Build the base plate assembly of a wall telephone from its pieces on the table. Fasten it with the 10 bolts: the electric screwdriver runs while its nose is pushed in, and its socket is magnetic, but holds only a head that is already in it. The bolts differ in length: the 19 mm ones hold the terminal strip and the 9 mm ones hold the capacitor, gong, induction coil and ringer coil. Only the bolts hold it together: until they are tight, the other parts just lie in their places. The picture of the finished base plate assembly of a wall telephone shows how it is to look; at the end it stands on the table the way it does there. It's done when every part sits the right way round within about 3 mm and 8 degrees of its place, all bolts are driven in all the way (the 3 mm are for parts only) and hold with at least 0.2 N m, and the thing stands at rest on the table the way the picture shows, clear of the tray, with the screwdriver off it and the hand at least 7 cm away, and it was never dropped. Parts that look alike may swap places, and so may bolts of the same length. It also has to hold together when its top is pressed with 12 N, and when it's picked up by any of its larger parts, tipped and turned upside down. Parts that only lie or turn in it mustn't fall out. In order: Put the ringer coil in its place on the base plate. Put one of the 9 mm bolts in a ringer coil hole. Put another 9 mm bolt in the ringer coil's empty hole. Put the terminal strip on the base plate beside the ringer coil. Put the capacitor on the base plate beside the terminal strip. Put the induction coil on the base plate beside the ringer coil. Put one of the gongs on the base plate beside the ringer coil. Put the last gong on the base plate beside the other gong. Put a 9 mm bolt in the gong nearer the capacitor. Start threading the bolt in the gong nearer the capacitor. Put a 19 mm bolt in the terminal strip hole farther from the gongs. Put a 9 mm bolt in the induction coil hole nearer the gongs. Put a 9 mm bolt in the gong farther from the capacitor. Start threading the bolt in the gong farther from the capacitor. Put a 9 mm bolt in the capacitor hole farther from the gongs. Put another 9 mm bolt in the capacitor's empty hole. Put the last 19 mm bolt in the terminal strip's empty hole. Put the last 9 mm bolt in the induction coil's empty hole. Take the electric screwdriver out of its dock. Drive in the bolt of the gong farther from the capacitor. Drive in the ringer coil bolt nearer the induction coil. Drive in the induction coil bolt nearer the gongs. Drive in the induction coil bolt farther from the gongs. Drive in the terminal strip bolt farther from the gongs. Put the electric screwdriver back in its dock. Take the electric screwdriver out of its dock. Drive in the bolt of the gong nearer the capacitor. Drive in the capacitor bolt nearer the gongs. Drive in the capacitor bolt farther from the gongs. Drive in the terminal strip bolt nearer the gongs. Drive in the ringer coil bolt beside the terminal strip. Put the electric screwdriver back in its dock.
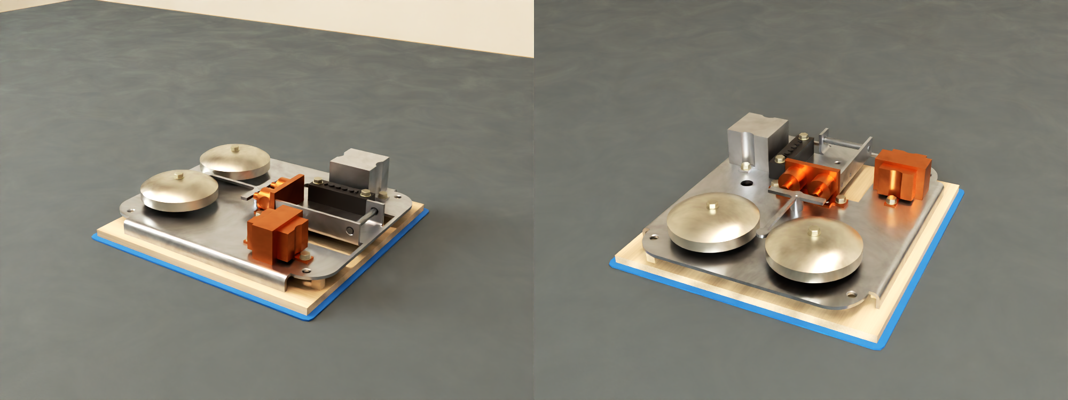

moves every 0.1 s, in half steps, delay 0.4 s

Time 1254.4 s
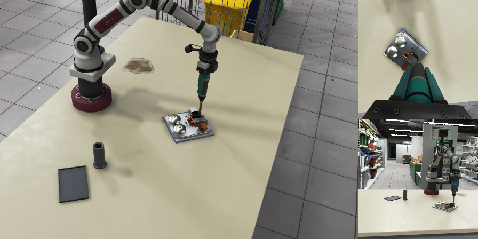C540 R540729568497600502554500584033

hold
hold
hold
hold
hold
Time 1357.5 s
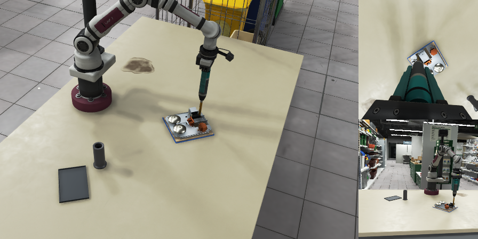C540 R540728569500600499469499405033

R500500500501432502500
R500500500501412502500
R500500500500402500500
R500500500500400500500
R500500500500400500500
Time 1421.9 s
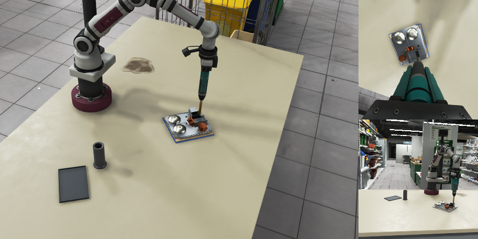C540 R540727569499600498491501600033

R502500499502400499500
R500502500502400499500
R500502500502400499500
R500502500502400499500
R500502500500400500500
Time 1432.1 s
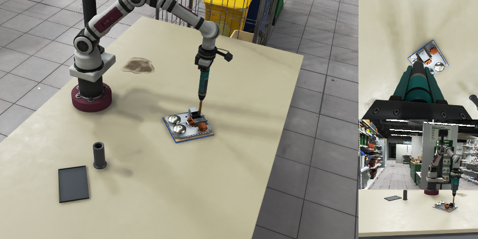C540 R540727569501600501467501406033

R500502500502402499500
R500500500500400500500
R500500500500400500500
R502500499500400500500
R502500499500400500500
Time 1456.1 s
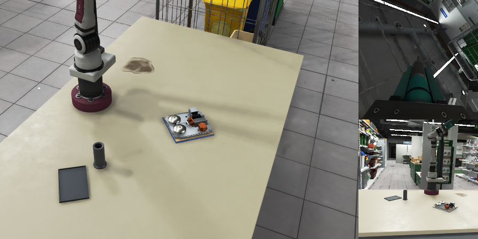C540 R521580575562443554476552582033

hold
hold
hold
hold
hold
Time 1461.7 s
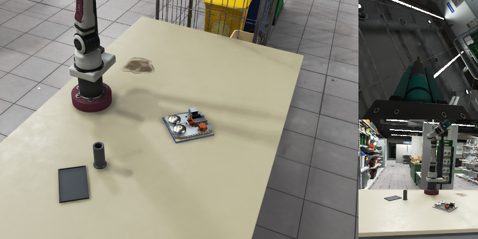C540 R519578574560440552478550584033

R546586534474492525500
R538590531471492524500
R497496499502500499500
hold
hold
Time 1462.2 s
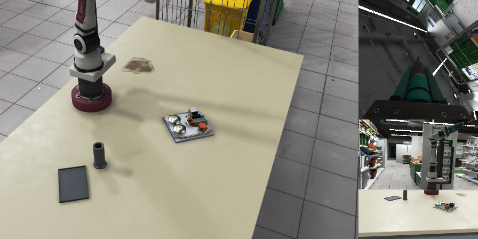C540 R531595582567463565463559572033

hold
hold
R500496500
hold
hold
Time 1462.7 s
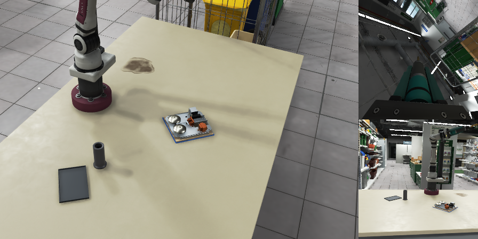C540 R533600584568470567460561568033

hold
hold
hold
hold
hold
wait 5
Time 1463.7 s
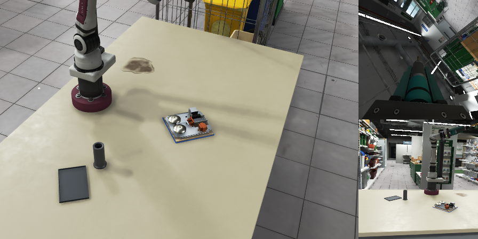C540 R533600584567469567460561568033

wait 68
R503504503498500501500
R508516508495498504500
R512530512490498507500
R519546518485496511500
R523560523480494515500
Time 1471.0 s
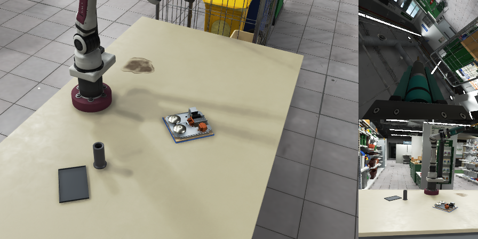C540 R533600584567469567460561568033

R525574522476492519500
R522586521474492520500
R520594520471492519500
R515596520471490519500
R511594515471490519500
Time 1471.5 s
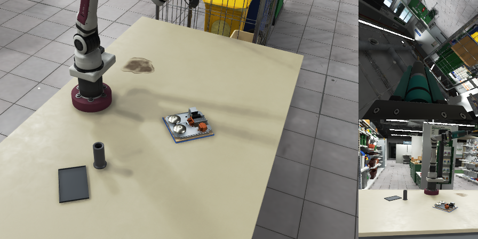C540 R537610588567483572452564560033

R508592512469490518500
R506590508468490516500
R505588507470490516500
R501586502470488516500
R499586498468488516500
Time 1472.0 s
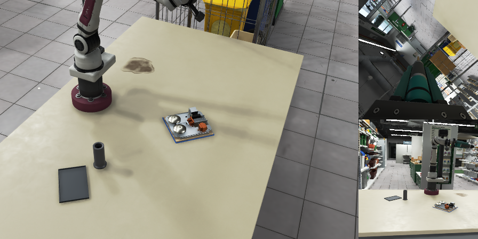C540 R542636594561516578435567537033

R497582493470488516500
R495576489469488514500
R492572488468486512500
R492570486468486512500
R491568480470486511500
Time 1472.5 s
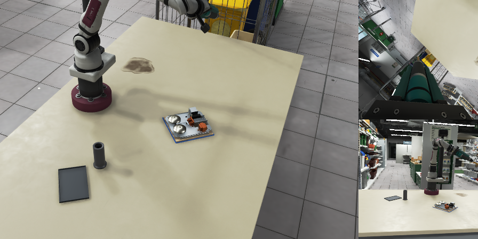C540 R543662595547549573422562509033

R491566475470486511500
R492562473468484512500
R492558473467484510500
R491554471469484509500
R494550468469484509500
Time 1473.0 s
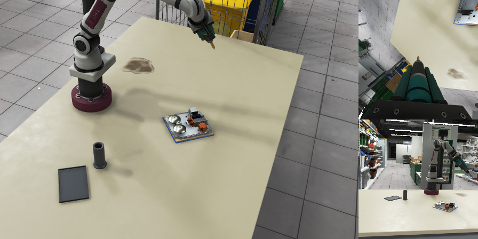C540 R541683592531574560416551481033

R499546463468484507500
R501546462468484507500
R501544462468482507500
R502544464470482507500
R503542468474484505500
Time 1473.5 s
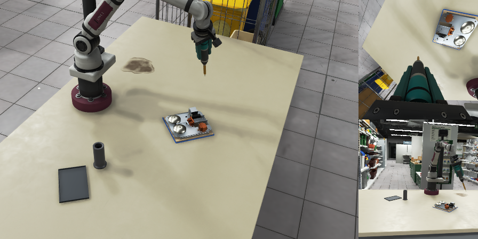C540 R539699583514592537417532455032

R505534472478488505500
R506532478484490503500
R503530483487490501500
R500526489492494501500
R500518496
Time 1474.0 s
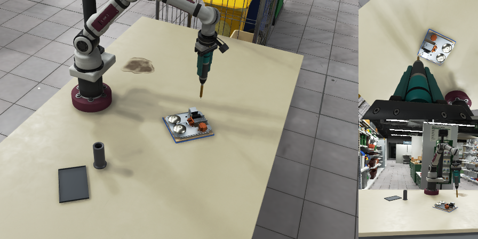C540 R539713573504599511424510435033

hold
hold
hold
hold
hold
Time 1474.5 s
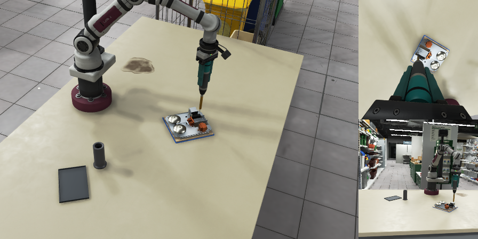C540 R540720569501600500429501430033

hold
hold
hold
hold
hold
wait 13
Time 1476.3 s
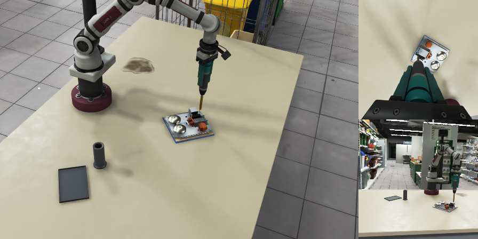C540 R540721569501600501429501430033

hold
hold
hold
hold
hold
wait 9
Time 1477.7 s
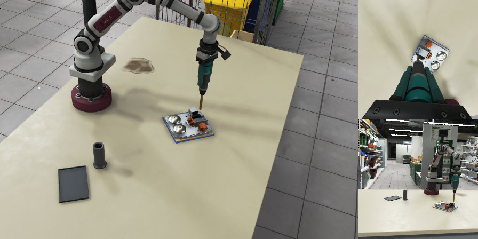C540 R540721569501600501429501430033

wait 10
R499502498
R498504496
R499504498
R500504500
R500504500
R500502500
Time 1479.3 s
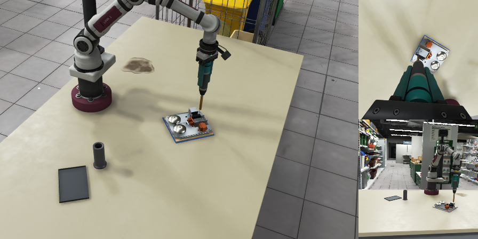C540 R540721569501600501429501430033

hold
hold
hold
hold
hold
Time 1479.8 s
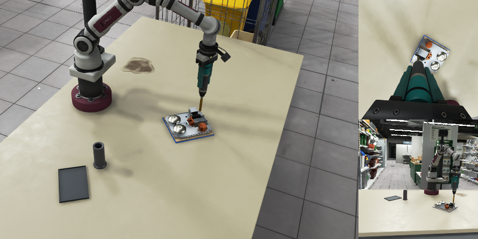C540 R540723569501600501429501430033

hold
hold
hold
hold
hold
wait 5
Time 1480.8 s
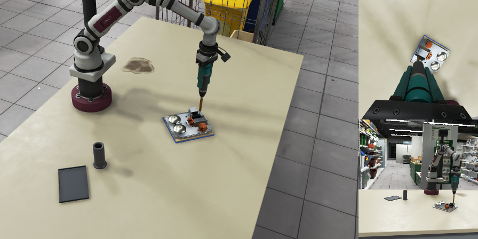C540 R540723569501600501429501430033

hold
hold
hold
hold
R501498502
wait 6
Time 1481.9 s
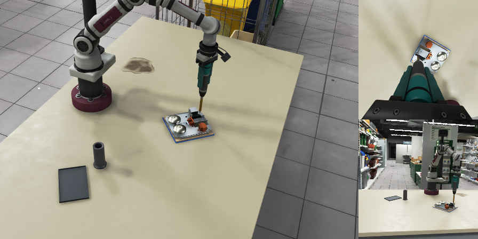C540 R540723569501600501429501430033

hold
hold
R499498498
hold
hold
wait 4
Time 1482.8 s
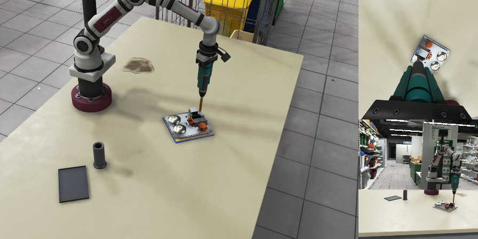C540 R540723569501600501429501430033

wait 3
R498500501
hold
R501500502
hold
hold
R498498501
R497500499
